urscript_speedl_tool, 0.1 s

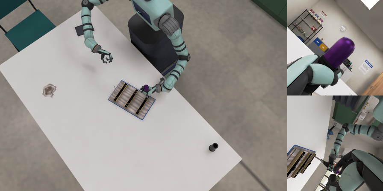R -341 1731 893, 19 32 -93, 98 0 20, 2, tips 15 28 91, 15 51 92, 5 36 62. L -104 1728 692, -92 -11 37, 36 8 93, 0, tips 30 -53 87, 16 -28 65, 4 -26 63. Base. Camera 1909, -4 94 34, 100 5 0

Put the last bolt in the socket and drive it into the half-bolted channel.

speedl(in_tool([0.000, 0.000, 0.000, 0.00, 0.00, 0.00]), a=5) # right
rq_move(248) # right
set_thumb([0.000, 0.000, 0.000]) # right
set_index([0.000, 0.000, 0.000]) # right
set_middle([0.000, 0.000, 0.000]) # right
speedl(in_tool([0.000, 0.000, 0.000, 0.00, 0.00, 0.00]), a=5) # left
rq_move(255) # left
set_thumb([0.000, 0.000, 0.000]) # left
set_index([0.000, 0.000, 0.000]) # left
set_middle([0.002, 0.000, -0.010]) # left
set_base([0.000, 0.000, 0.00])
